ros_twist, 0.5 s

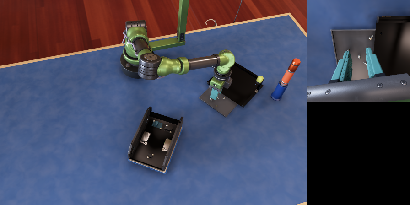R 274 287 31, 0 0 -100, -67 74 0, 32. Camera 962 -178 1086, -55 15 -82, 26 97 0

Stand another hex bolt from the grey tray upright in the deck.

twist: {linear: {x: 0.000, y: 0.000, z: 0.000}, angular: {x: 0.00, y: 0.00, z: 0.00}}
gripper: {position: 0.023}
